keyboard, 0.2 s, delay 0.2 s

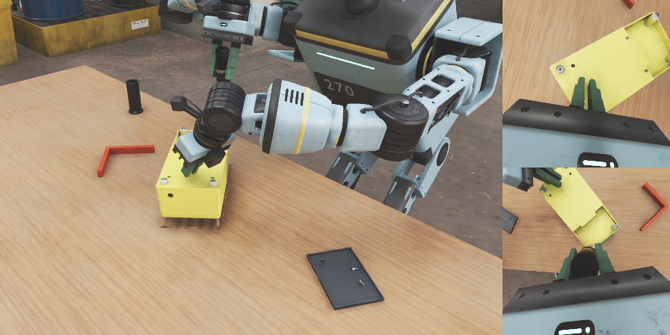R -68 389 1095, -17 94 -30, -86 0 51, 32. L -127 523 884, -39 83 39, 71 0 71, 8. Base. Camera 656, 0 51 86, 100 0 0

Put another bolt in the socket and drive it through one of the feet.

R> w1 x32
